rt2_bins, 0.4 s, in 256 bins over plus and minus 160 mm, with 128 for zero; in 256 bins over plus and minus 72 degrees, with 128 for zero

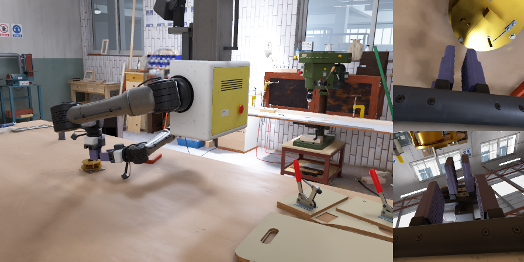R 503 104 94, 95 29 -14, -29 96 0, 46. L 558 122 79, -1 0 -100, 29 -96 -1, 14. Base. Camera -716 1106 557, 56 -80 -22, -81 -58 1

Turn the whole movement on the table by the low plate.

0 128 128 128 128 128 128 131 128 128 130 128 128 128 217 128 128 128
